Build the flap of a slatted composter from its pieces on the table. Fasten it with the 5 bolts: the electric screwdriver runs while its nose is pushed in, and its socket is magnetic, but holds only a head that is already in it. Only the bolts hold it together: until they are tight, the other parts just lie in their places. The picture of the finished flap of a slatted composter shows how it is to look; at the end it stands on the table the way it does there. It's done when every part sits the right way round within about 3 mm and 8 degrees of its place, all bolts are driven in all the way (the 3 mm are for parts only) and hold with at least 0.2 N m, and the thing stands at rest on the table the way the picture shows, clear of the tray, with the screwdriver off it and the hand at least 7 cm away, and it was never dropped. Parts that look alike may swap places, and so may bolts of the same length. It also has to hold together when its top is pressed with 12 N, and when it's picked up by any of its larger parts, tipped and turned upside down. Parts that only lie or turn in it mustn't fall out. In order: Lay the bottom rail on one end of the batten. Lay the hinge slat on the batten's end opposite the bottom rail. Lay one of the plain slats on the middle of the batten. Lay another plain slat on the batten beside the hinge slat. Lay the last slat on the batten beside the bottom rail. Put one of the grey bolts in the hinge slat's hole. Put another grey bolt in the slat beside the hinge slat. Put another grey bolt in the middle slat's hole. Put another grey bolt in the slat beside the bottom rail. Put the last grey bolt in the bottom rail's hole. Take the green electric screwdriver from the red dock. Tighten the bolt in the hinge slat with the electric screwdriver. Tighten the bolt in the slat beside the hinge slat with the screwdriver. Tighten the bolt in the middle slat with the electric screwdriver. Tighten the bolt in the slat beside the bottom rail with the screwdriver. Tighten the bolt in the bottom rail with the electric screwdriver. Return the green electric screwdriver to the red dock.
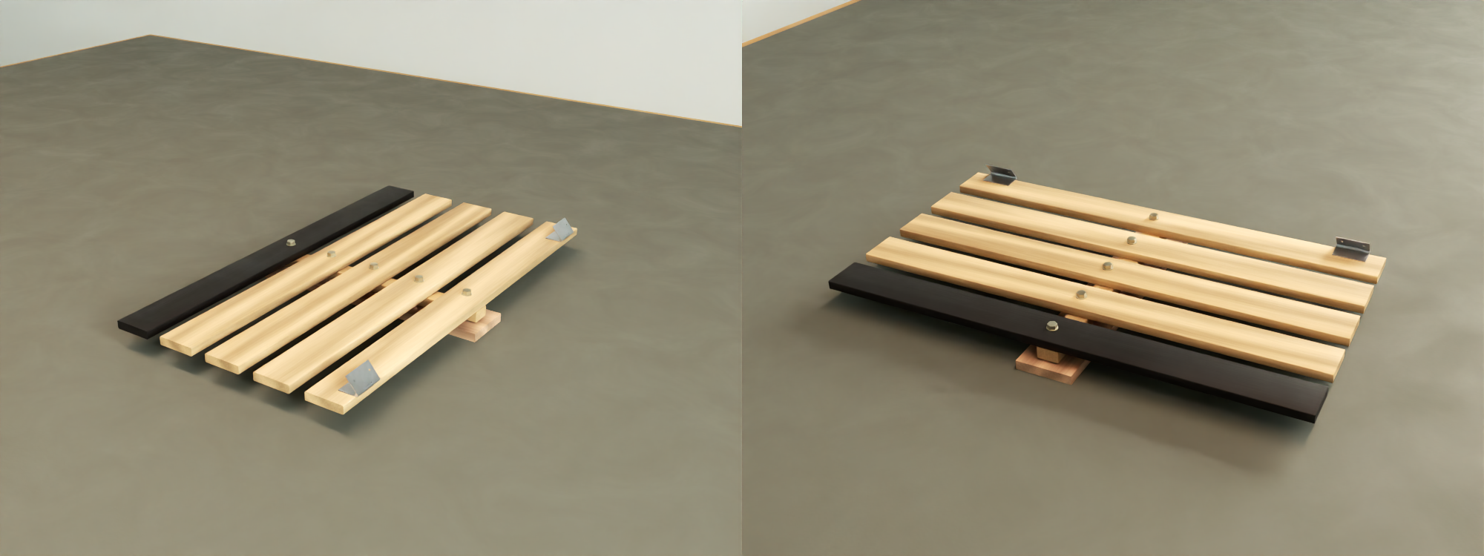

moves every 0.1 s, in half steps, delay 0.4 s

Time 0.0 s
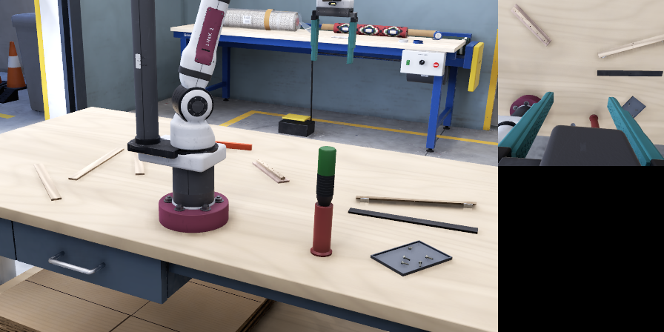C519 R551560621500600500589500455080

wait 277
R500498500
R500490500
R500478500
R504472499500494500500
R510472496500486500500
R516488493500478500500
R519510487500472500500
R521532485500466500500
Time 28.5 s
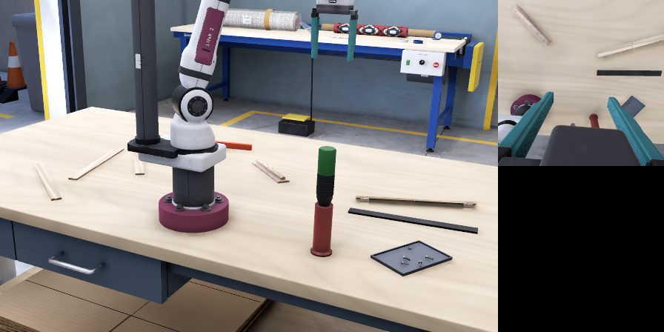C519 R551557621500600500589500455080

R523546483500462500500
R523552486500460500500
R526554486499462499460
R527560488499462499460
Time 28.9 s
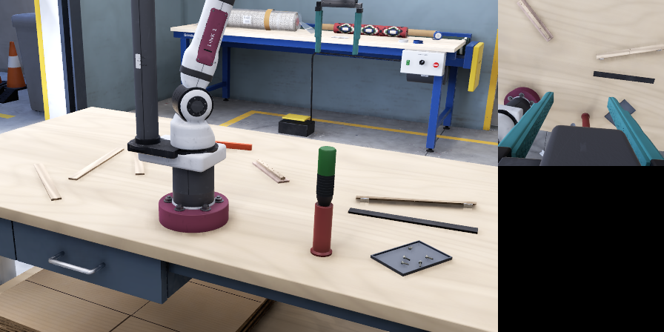C519 R555557618500600500597500474080

R527564488500462497460
R526566483501462499473
R526566480500462500500
R527568482499462499500
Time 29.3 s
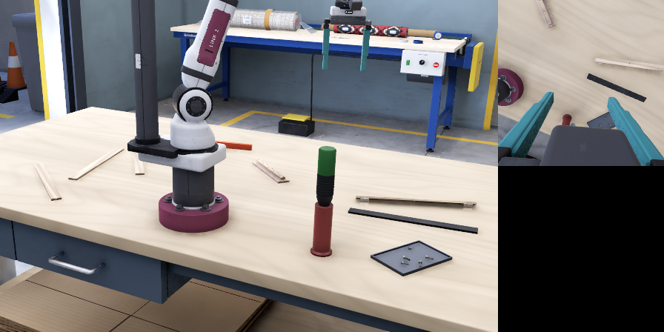C519 R561569615499600500600501503063

R531572483500462497500
R530576482500462497500
R526580480500462497500
R524582479500462497500
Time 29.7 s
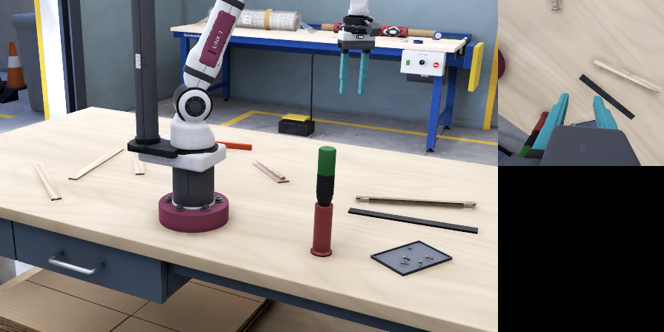C519 R565581612499600500596501527036

R524582479499462499500
R526584478500462500500
R529586478501462499500
R531590478500462497500
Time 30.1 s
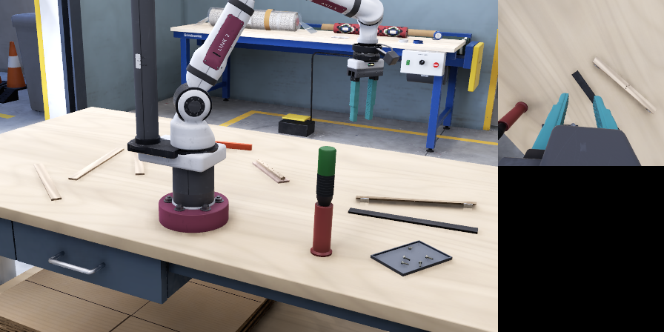C519 R571598608500600500585500553036

R531592478500462497500
R529598478500462497500
R523600478500464497500
R519594482500472497500
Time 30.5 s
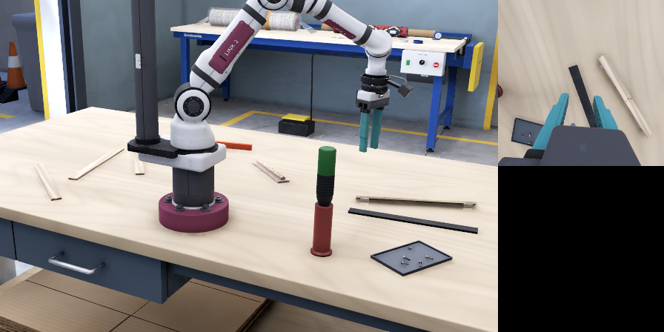C519 R577616604499600500567500574036

R514584483499480499500
R509560489499488499500
R504538496500494497500
R503518500
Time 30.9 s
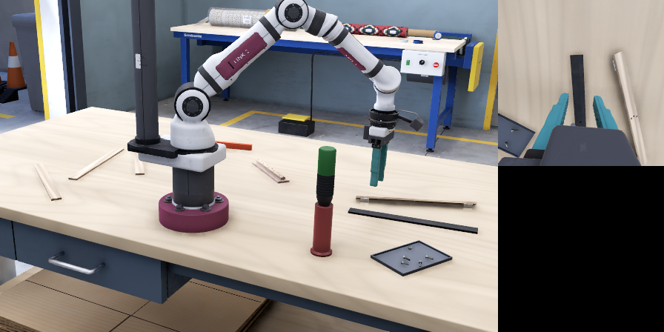C519 R582636599499600500545500589036

hold
hold
hold
hold
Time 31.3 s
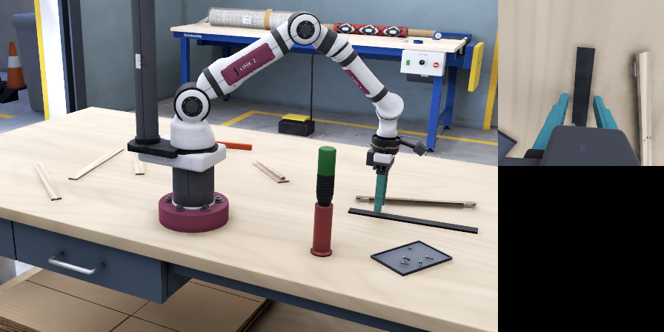C519 R584648597499600500538500593036

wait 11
R500502500
R499506499
R499510501
R499512501
R500514503
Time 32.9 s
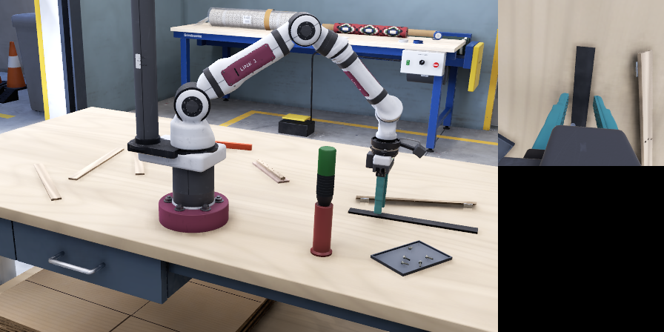C519 R584648597500600500538500592036

R501512501
R501510501
hold
hold
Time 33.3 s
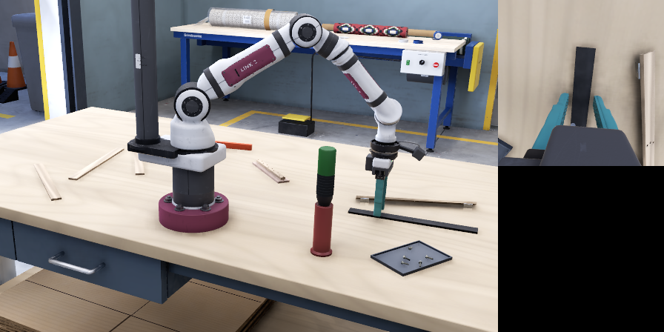C519 R584651598500600500538500592036

R500500500500500500464
hold
hold
hold
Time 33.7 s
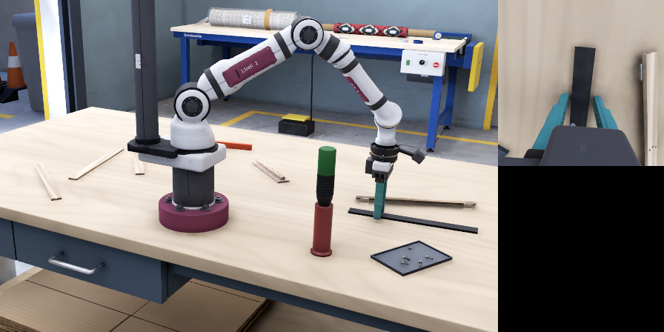C519 R584652598500600500538500592036

hold
hold
hold
hold
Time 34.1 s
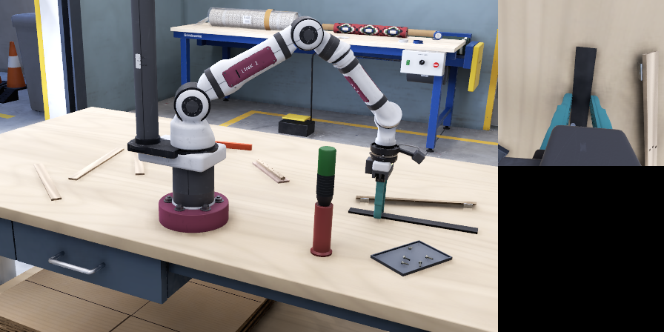C519 R584652598500600500538500592026

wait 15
R500496500
R501486499
R500472500
R497460506500506500500
R491454514500514500500
R484456527499524501500
R480462537499532501500
R478470541500536500500
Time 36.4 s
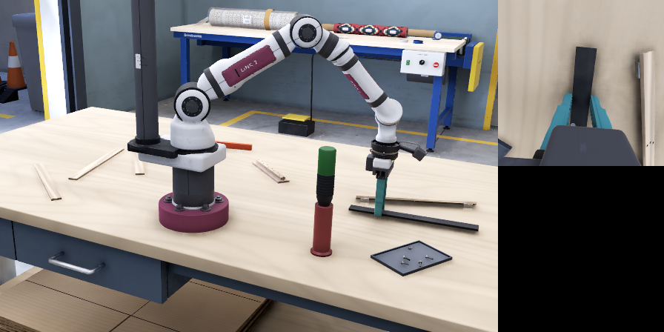C519 R584648598500600500539500592026

R480476542501538501500
R478482544501538501500
R475482544501538501500
R474484542501536501500
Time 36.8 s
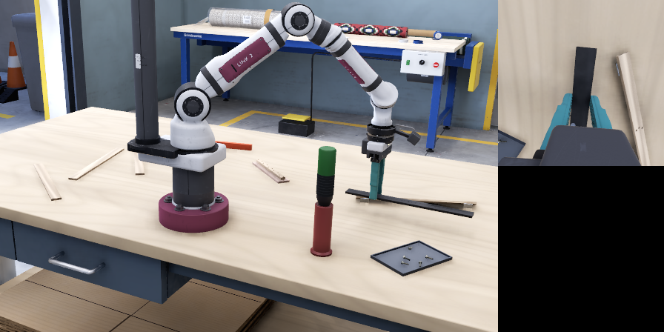C519 R580639604500600499555500583026

R477486542501536501500
R478490541500538500500
R478492541500538500500
R477492539501538501500
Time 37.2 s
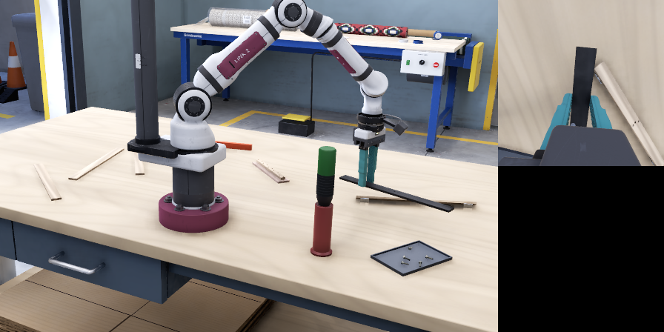C519 R576635613500600500576500565026

R477490539501538501500
R476492538500538500500
R474494537500536500500
R476494538501536501500
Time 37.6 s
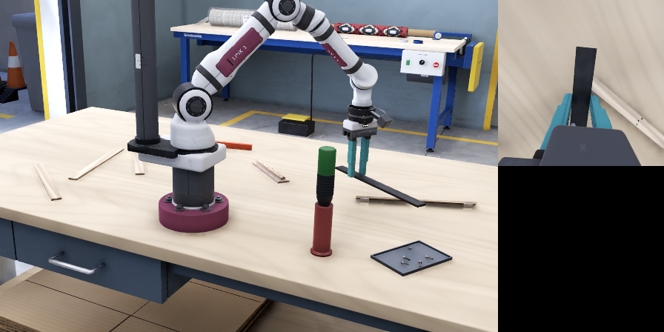C519 R571633621500600500591500542026

R478494538501538501500
R478496535500538500500
R476498535500538500500
R477500537501538501500
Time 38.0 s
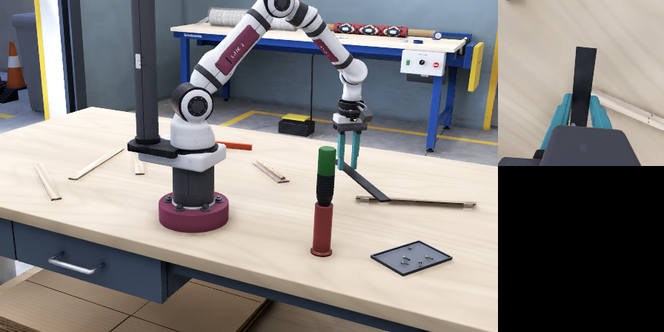C519 R566631629500600500599500516026

R477500537501538501500
R480500537501538501500
R480500537500538500500
R478502535500538500500
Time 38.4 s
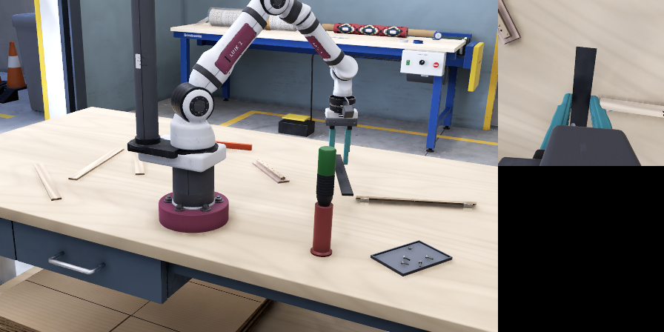C519 R561631637501600500599499488026

R478502535501536501500
R477504537501536501500
R477506539501538501500
R477510539500538500500
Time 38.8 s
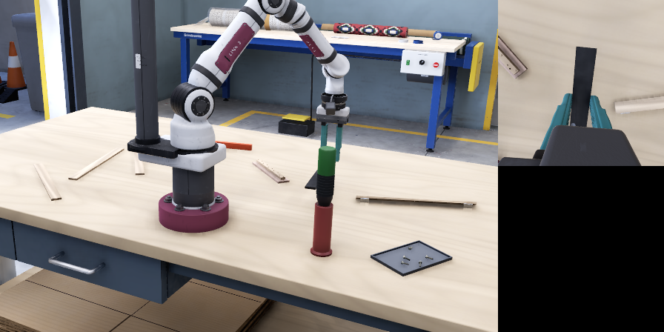C519 R556631646501600500590499457026

R478510538500538500500
R477510539501538501500
R477512539501538501500
R478516538500536500500
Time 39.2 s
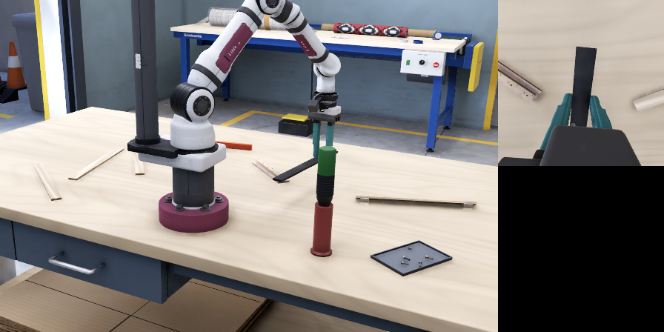C519 R551632654500600500576500434026

R480522537500534500500
R484532532501532501500
R488538525503526500500
R494538514
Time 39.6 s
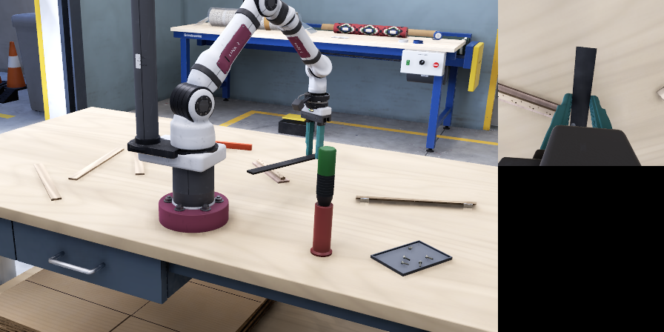C519 R547634661500600500557500418026

R497534506500504500500
R500526503500502500500
R500520500
R500510500
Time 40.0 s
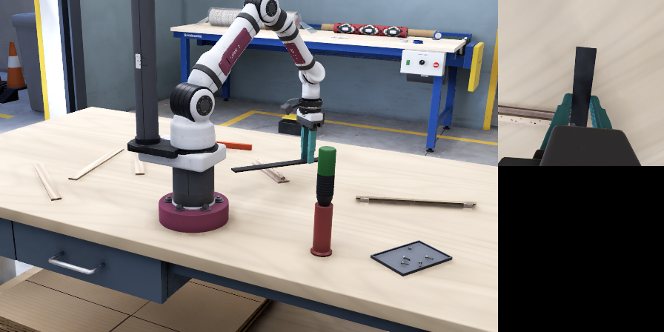C519 R544641667500600500539500408026

hold
hold
hold
hold
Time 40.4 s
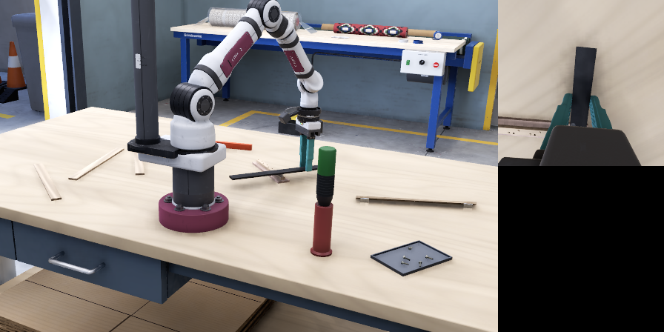C519 R544647668500600500538500408026

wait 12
R500502500
R500504500
hold
R501502501
R501504501
R500504500
R500504500
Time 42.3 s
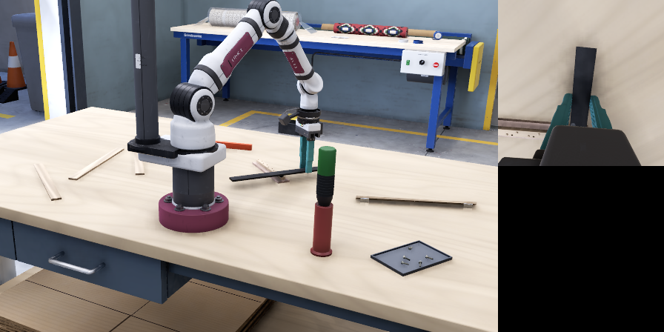C519 R544647668500600500538500408026

hold
R501502499
hold
hold
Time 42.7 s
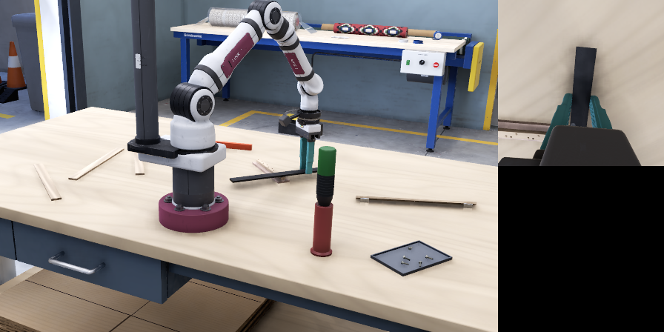C519 R544648668500600500538500408026

hold
hold
hold
hold
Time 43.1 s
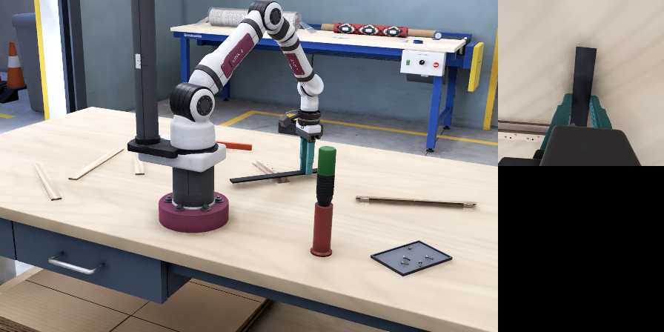C519 R544648668500600500538500408026

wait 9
R500500500499500499515
R500500500499500499505
hold
hold
hold
hold
hold
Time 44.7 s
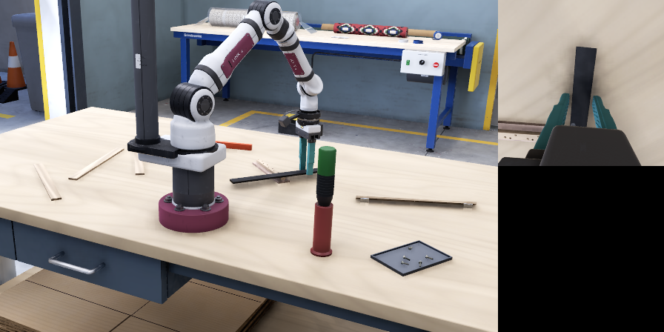C519 R544648668500600499538499408041

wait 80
R500496500
R500488503
R501476501503500500500
R509460494503502500500
R520448480506506500500
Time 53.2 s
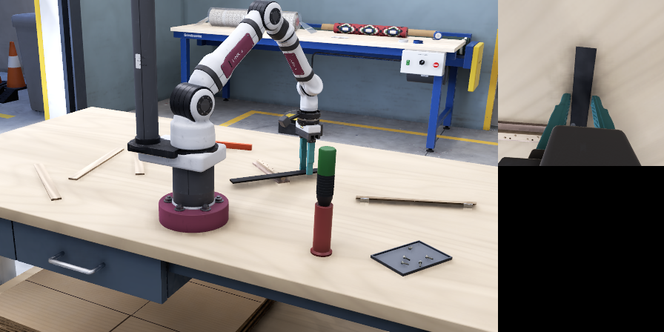C519 R544648668500600499538499408031

R541446465510512499500
R558452451514518497500
R573462443516522496500
R580474439516522496488
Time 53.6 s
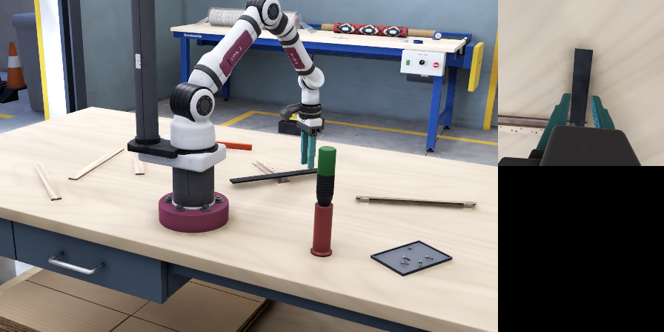C519 R546640666501600502536502407031

R583484436516522493500
R583492433516522493500
R584500432514522492500
R584506432514522492500
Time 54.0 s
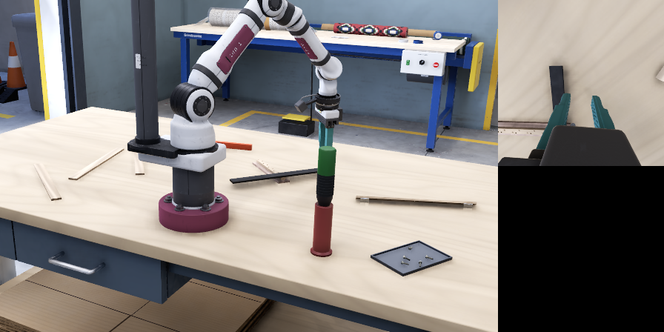C519 R560632655504599513523512403031

R583508433513520490500
R580510436513520490500
R578512434511518489500
R578518434511518489500
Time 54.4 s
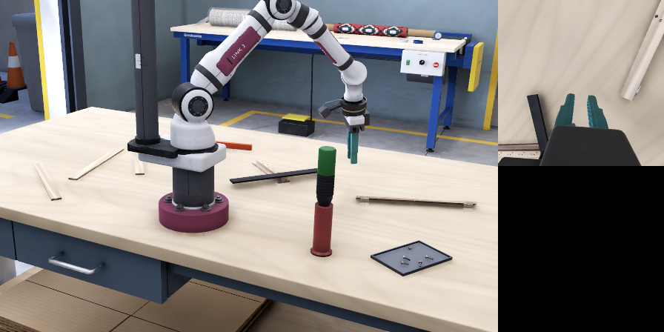C519 R577631641511597524509523403019

R584524437510518490500
R583530444509516492500
R570536454506514492500
R551538467504510493500
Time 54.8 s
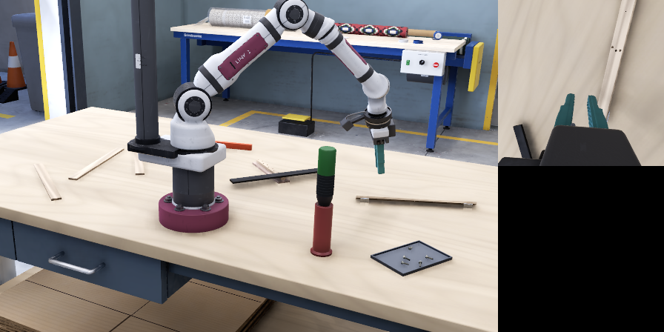C519 R593634627521593530498532405019

R533534485503506494500
R517524497
R506512503
hold
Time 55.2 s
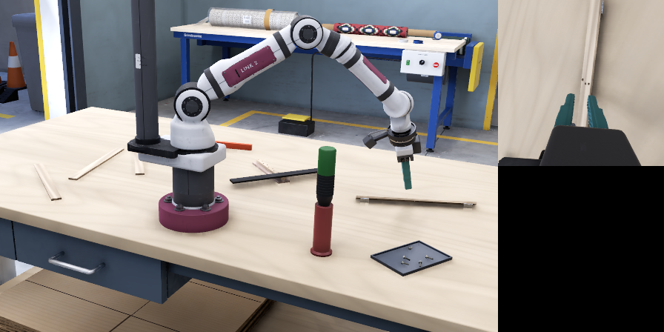C519 R608640617528590533490537408019

R500502500
hold
hold
hold
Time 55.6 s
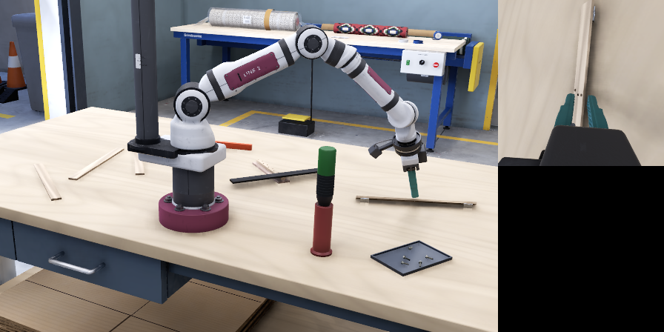C519 R610644617529590533490537408019

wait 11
R501504501
R504510504
R506516506
R507520507
R507518507
R506516506
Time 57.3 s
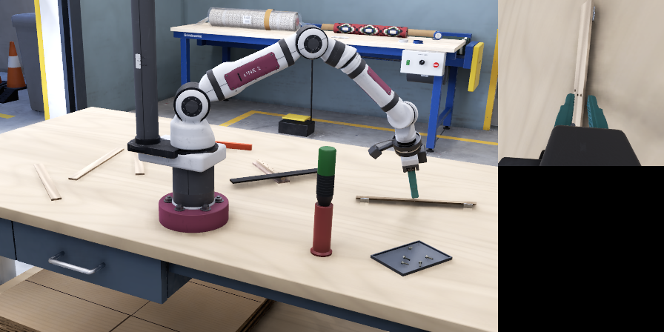C519 R610644617529590533490537408019

R504510504
R501504504500500500496
R500498506
R500494503
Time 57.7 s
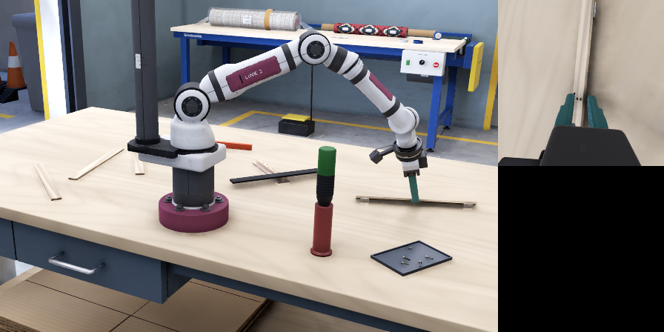C519 R611648618529590533490537408019

R500492503
R501490507500500500497
R501492510
R500498508
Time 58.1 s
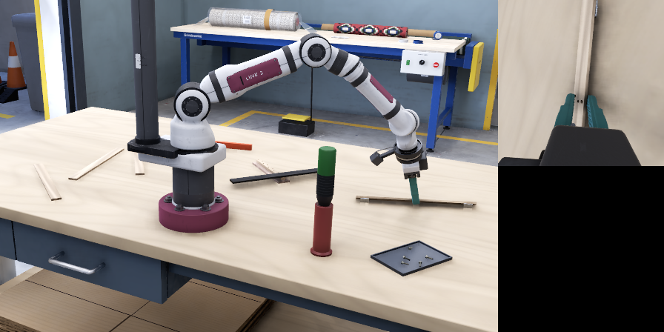C519 R612649619529590533490537408015

hold
hold
R500500500500500500488
hold
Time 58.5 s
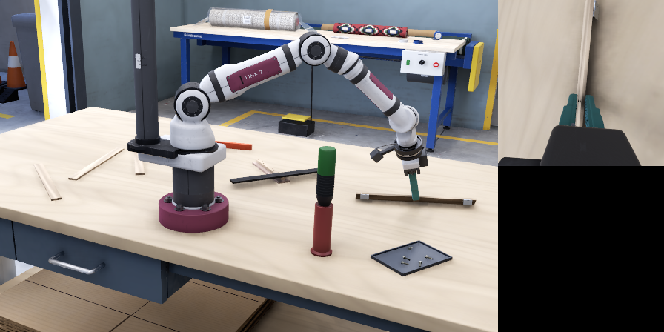C519 R612647620529590533490537408012

hold
hold
hold
hold
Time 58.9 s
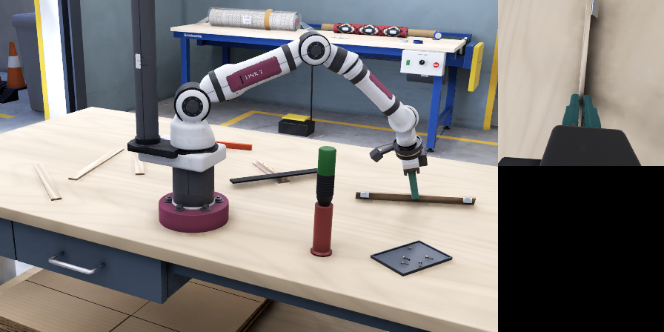C519 R612647621529590533490537408005

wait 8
R500500500
R500498500494500500500
R500496500490500501500
R500496503482500501500
R500496506475500503500
R501498507467500504500
R501500507465500504500
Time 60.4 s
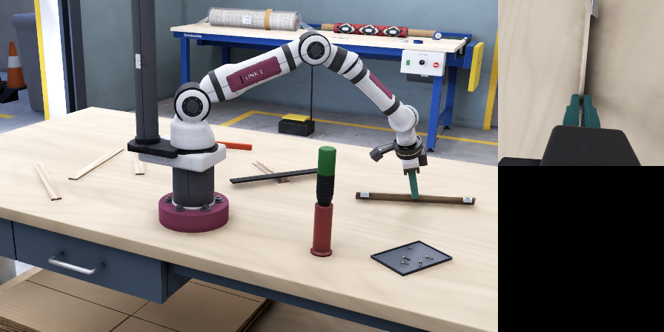C519 R612647621529591531490535407005

R500500506466500502500
R499500504473500501500
R500502503482500501500
R501502501489500500514
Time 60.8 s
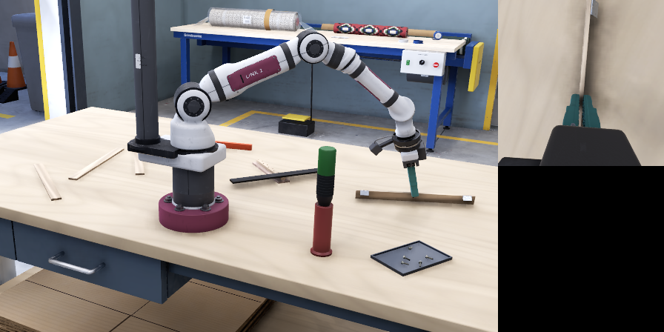C519 R612646622527595513489517402005

R501502501494500500507
hold
hold
R500500503
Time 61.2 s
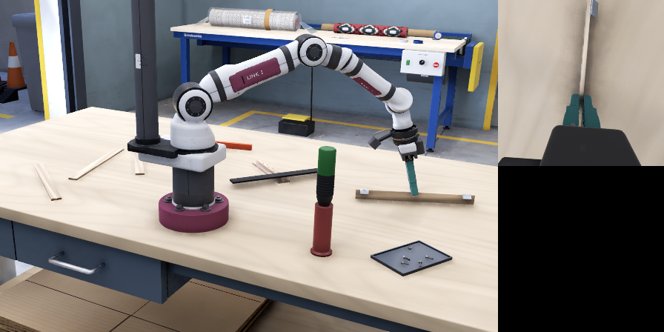C519 R612647623525597496489499401005

R501502504504500499500
R501502507
R500502508503500500500
R500500511
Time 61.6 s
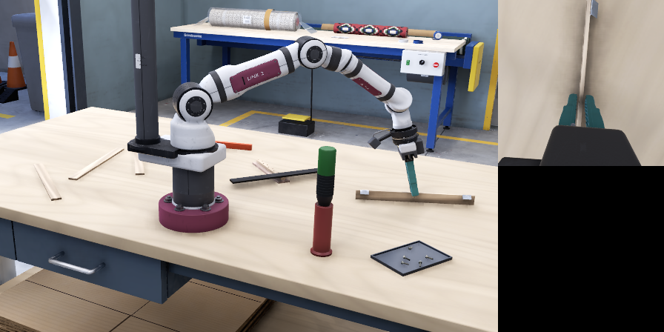C519 R612647623525597495489498401012

R501502510
R501506510500498500505
R500508506
R500510503500500500511
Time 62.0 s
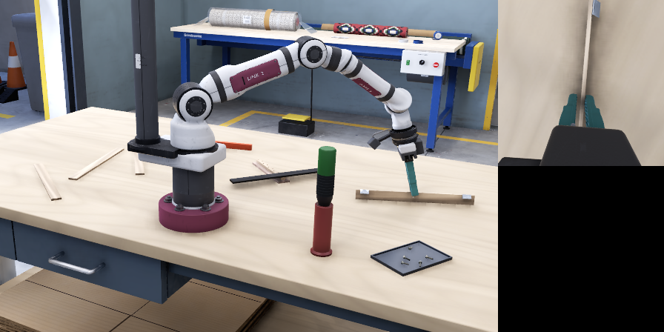C519 R612647624526597497489500401012

R500510500
R501510501500500500508
R501508501
R501508501500500500508
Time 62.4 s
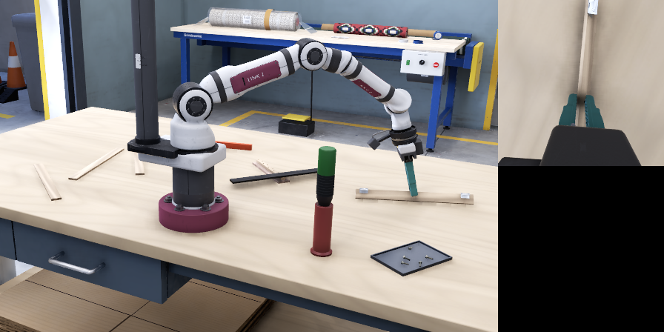C519 R612648626526597497490500401020

R500506503
hold
R500500503
hold
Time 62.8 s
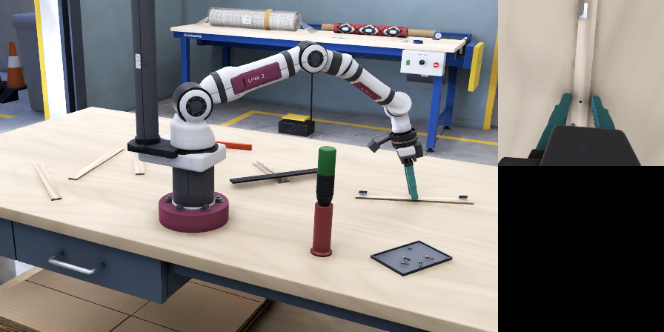C519 R613650626526597497489500401038

hold
hold
hold
hold
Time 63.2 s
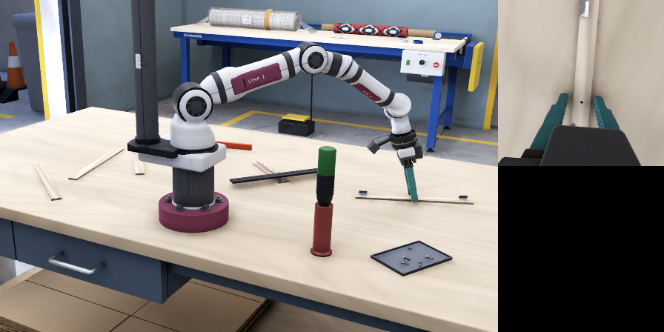C519 R613651627526597497489500401039

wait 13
R500500497
R500502497500498500461
R500502497
hold
hold
hold
hold
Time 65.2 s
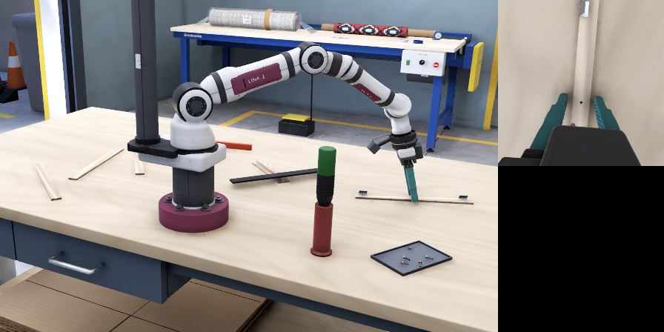C519 R613651626526597497490500400031

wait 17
R500492500
R500482500
R496468504
R489458508
R469452525500496500500
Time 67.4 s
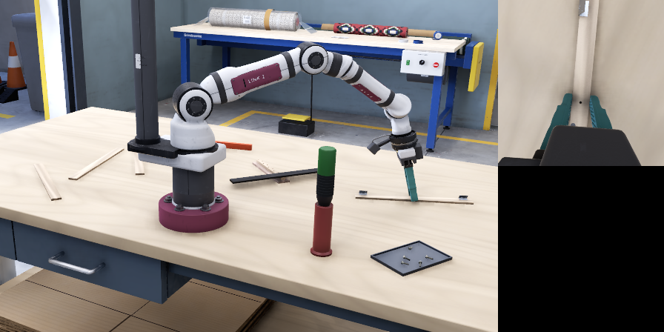C519 R613651626526597497490500400026

R444452543500494500500
R426456559500492503500
R417460567500490503500
R413466568500490503500
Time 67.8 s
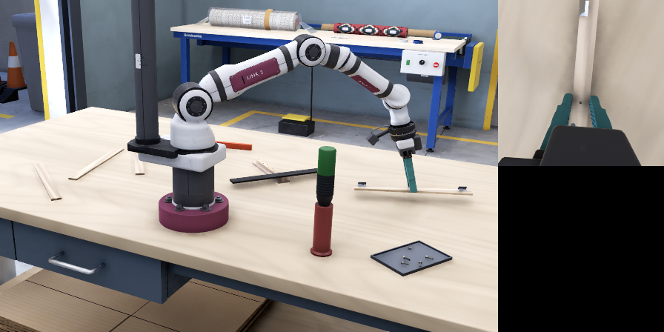C519 R610643629526596498491500400026

R410468566500490503500
R406474564501490504500
R403480564501488504500
R405486563500488503500
